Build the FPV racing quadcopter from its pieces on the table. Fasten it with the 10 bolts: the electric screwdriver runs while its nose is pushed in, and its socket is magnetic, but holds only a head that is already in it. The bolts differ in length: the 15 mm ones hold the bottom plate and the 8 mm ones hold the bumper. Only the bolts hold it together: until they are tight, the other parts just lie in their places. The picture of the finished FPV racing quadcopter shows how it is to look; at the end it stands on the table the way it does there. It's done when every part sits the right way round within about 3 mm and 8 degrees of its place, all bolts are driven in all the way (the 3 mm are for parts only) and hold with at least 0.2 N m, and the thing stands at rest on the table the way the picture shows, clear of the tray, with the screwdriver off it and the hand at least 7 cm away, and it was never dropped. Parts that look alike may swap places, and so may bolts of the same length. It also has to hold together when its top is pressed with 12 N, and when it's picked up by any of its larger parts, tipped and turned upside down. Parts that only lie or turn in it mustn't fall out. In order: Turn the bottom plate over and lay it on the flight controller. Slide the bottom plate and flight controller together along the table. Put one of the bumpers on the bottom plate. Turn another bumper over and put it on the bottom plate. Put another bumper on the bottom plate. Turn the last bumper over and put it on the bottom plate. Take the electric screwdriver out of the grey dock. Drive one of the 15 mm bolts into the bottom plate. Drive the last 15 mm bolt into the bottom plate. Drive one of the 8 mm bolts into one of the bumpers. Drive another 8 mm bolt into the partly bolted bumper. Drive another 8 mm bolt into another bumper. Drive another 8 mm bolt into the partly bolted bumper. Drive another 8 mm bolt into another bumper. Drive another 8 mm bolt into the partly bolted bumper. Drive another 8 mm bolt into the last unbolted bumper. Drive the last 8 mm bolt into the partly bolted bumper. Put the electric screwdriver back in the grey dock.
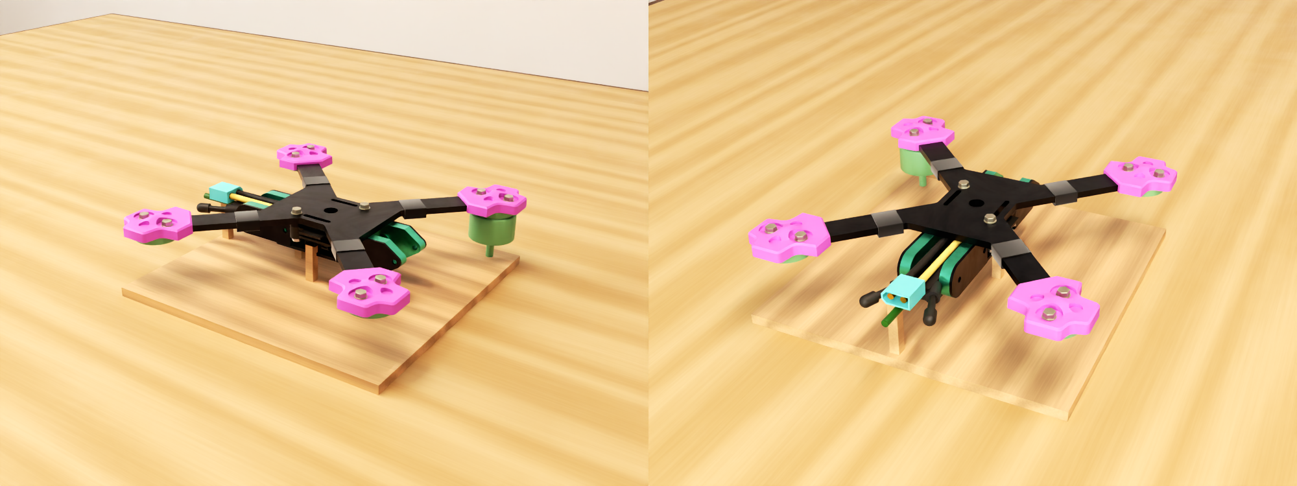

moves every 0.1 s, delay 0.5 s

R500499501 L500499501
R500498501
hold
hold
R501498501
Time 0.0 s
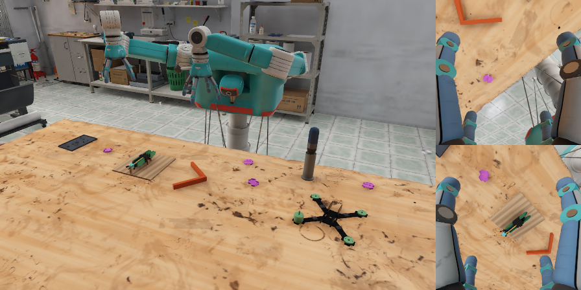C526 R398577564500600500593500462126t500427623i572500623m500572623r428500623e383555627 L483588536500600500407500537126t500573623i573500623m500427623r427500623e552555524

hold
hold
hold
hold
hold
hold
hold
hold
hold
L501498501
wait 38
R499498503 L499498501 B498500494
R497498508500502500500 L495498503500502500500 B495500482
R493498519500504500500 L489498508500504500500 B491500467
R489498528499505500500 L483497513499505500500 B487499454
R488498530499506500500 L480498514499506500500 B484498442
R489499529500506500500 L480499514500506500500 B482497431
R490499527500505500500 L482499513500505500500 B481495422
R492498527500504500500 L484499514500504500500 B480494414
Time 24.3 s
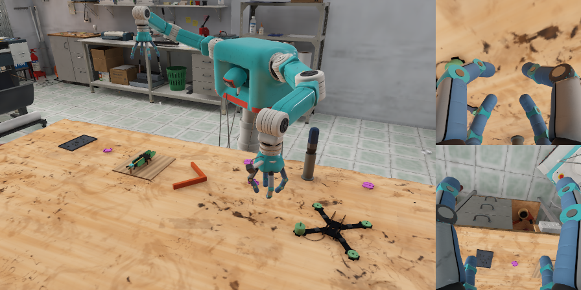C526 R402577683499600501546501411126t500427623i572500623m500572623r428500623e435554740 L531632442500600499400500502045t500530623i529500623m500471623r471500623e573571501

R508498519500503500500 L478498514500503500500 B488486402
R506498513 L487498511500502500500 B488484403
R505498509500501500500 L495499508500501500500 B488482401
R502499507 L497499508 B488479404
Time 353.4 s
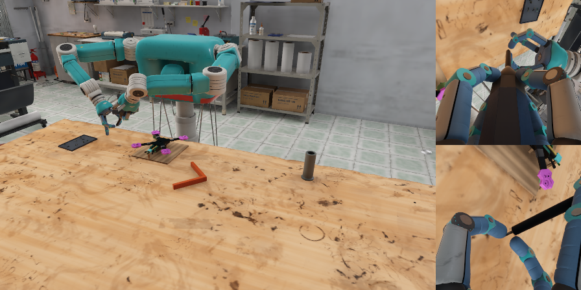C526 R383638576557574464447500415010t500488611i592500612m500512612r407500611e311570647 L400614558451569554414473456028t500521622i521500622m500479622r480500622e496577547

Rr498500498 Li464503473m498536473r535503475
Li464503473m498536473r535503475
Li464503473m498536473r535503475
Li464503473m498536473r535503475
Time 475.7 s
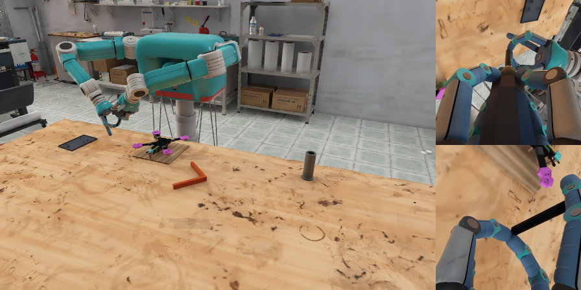C526 R384637575557574464447500415000t500494611i576500621m500506611r424500622e312568646 L400614557452569555414474456027t500520622i521500622m500480622r480500622e494561547

Ri509500493r491500493 Li464502473m498536473r535502474
R500499501r492500494 Li464502473m498536473r535502474
R499501502 Li464502473m498536473r535502474
R497503504 Li464502473m498536473r535502474
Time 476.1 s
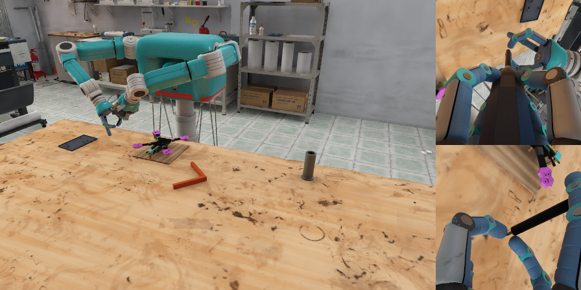C526 R384637575557574464447500415009t500488611i582500618m500511611r417500618e312568646 L400614557452568555414474456027t500520622i521500622m500480622r480500622e494561547

R496504506i501500499 Li464502473m498536473r535502474
R497503505 Li464502473m499536473r535502474
R497503504 Li464502473m499536473r535502474
Li464502473m499536473r535502474
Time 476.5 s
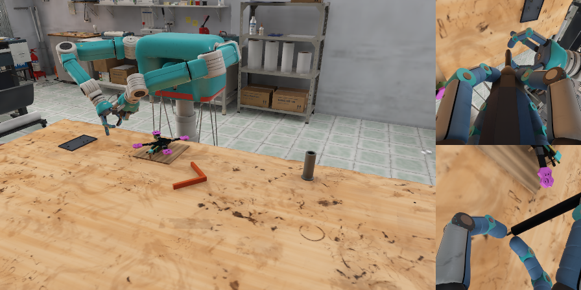C526 R384638575557574464447500415009t500489611i595500610m500511612r405500609e312568646 L400614557452568555414474456027t500520622i521500622m500480622r480500622e494561547

Li464502473m499536473r535502474
Li464502473m499536473r535502474
Li464502473m499536473r535502474
Li464502473m499536473r535502474
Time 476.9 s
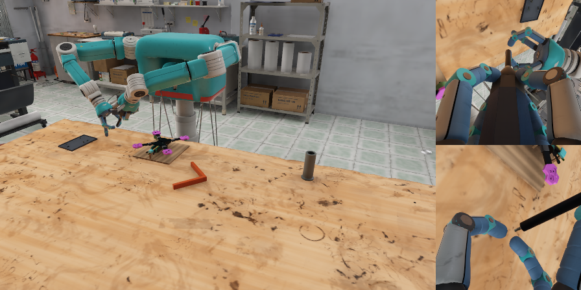C526 R383640576557574464447500415009t500489611i596500609m500511612r404500609e311569647 L400614557452568555414474456027t500520622i521500622m500480622r480500622e494561547

Li464502473m499536473r535502474
Li464502473m499536473r535502474
Li464502473m499536473r535502474
Li464502473m499536473r535502474
Li464502473m499536474r535502475
Li464502473m499536474r535502475
Li464502473m499536473r535502474
Li464502473m499536473r535502474
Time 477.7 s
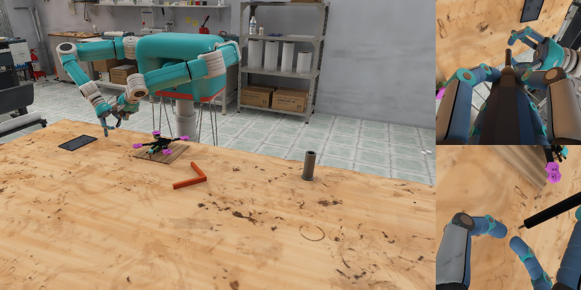C526 R382640577557574464447500415009t500489611i596500609m500511612r404500609e311570648 L400614557452568555414474456027t500520622i521500622m500480622r480500622e494561547

Li464502473m499536473r535502474
Li464502473m499536474r535502475
Li464502473m499536474r535502475
Li464502473m499536473r535502474
Li464502473m499536473r535502474
Li464502473m499536473r535502474
Li464502473m499536474r535502475
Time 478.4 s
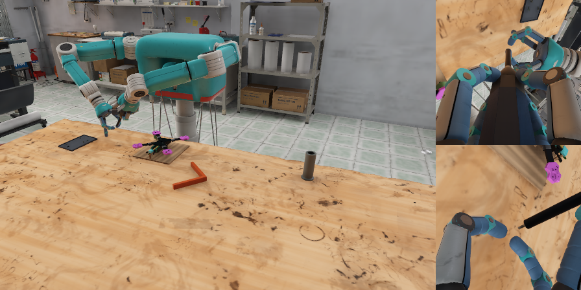C526 R382640577557574464447500415009t500489611i596500609m500511612r404500609e311570648 L400614557452568555414474456027t500520622i521500622m500480622r480500622e494561547

Li464502473m499536474r535502475
Li464502473m499536473r535502474
Li464502473m499536473r535502474
Li464502473m499536473r535502474
Li464502473m499536474r535502475
Li464502473m499536474r535502475
Li464502473m499536473r535502474
Li464502473m499536473r535502474
Li464502473m499536473r535502474
Li464502473m499536474r535502475
Li464502473m499536474r535502475
Li464502473m499536474r535502475
R499499502t500501500m500499500 L500497499i464502473m499536473r535502474
R494500503501500501500 L499496495i464502473m499536473r535502474
R485499503503501503500 L501494492498502501500i464502473m499536474r535502475
R474497502506503506500 L507491490494505502500i464502473m499536474r535502475
R464495501508504509500 L516488492489509503500i464502473m499536474r535502475
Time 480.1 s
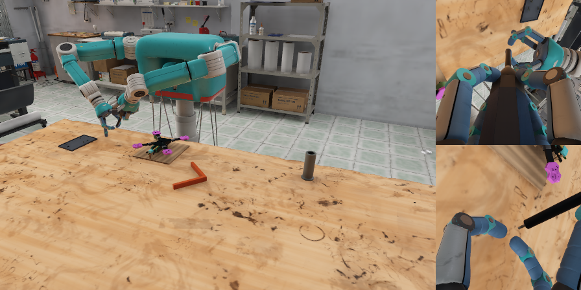C526 R382640577557574464447500415009t500489611i596500609m500511612r404500609e311570648 L400614557452568555414474456027t500520622i521500622m500480622r480500622e494561547

R457495499510505511500 L528487499483515504500i464502473m499536473r535502474
R454495498512506512500 L537488506479521505500i464502473m499536473r535502474
R452496498512506513500 L540487510477524505500i464502473m499536473r535502474
R452498497511506513500e503487493 L539488511477525504500i464502473m499536474r535502475
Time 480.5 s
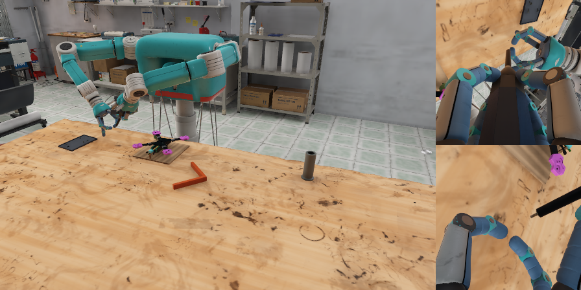C526 R377641578554577466446501416008t500490611i596500609m500511611r404500609e311569649 L400613554453569555413473459027t500520622i521500622m500480622r480500622e493561547

R453500497511506513500 L538488512478526503500i464502473m499536474r535502475
R454504497511506514500 L539489512480528502500i464502473m499536473r535502474
R454510497510507514500 L541490513481529500500i464502473m499536473r535502474
R457515496508506512500 L540490513481529499500i464502473m499536473r535502474
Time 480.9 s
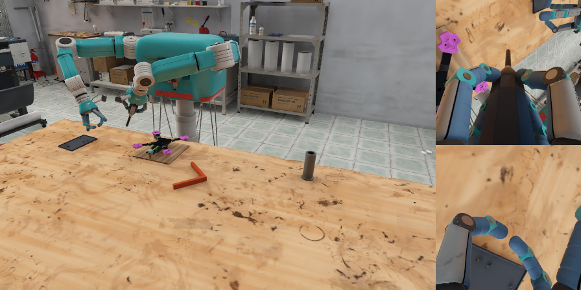C526 R356639577536591477438505422007t500490611i596500609m500511611r404500609e310562651 L415608555462581544409459496027t500520622i521500622m500480622r480500622e505551546

R464521497506505510500 L539492514482529498500i464502473m499536473r535502474
R474525499505504508500 L538495513484530497500i464502473m499536473r535502474
R485521501503502505500 L538498512485530495500i464502473m499536473r535502474
R494514502501501503500 L537502512486530494500i464502473m499536473r535502474
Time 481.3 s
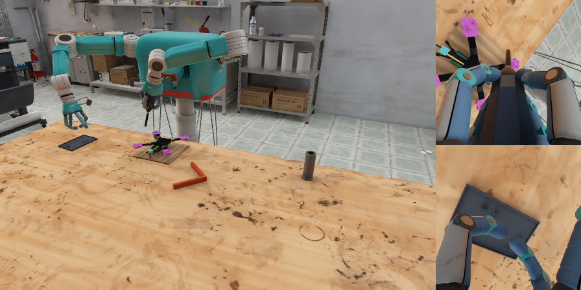C526 R335642576516598490430504429007t500490611i596500609m500511611r404500609e312559646 L432604559474592529419463545027t500520622i521500622m500480622r480500622e517541548

R498505502 L534508512488528494500i464502473m499536473r535502474e511494506
Re501499498 L528514511491524494500i464502473m499536474r535502475
L520516507494517495500i464502473m499536474r535502475
L512514505496510497500i464502473m499536473r535502474
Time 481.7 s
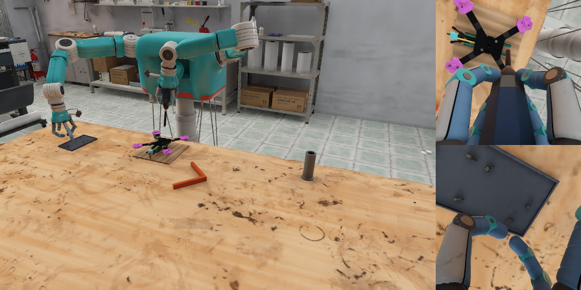C526 R322652575504600497426501433007t500490611i596500609m500511611r404500609e314565640 L449603564488598513447482583027t500520622i521500622m500480622r480500622e526535550

L506510503i464502473m499536473r535502474
Li464502473m499536473r535502474
L500499501i464502473m499536474r535502475
Li464502473m499536474r535502475
